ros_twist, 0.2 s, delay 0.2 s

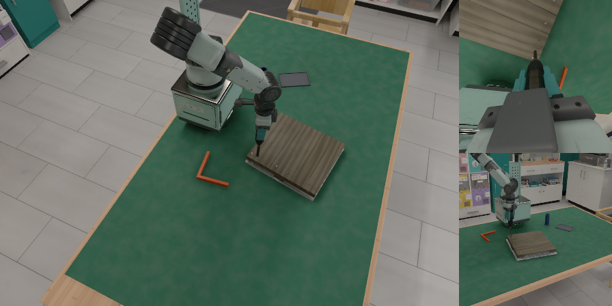R 282 -156 200, 0 -1 -100, 34 -94 1, 34. Camera 463 -848 1108, -23 51 -83, 91 41 0

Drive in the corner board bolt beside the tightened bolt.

twist: {linear: {x: -0.002, y: -0.001, z: -0.002}, angular: {x: 0.00, y: 0.00, z: 0.00}}
gripper: {position: 0.024}
